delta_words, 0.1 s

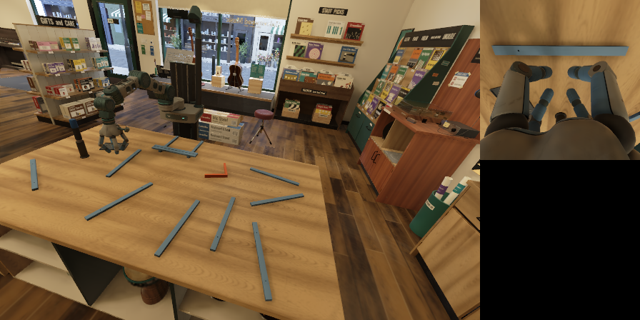R -664 611 1028, 0 100 0, -78 0 -62, 46, tips 0 -33 158, 33 0 157, 0 32 157, -32 0 157. Base. Camera 695, 5 51 86, 99 -10 0

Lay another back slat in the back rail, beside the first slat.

R right 5 down 4 near 1 open 1t500500500i500500500m500500500r500500500
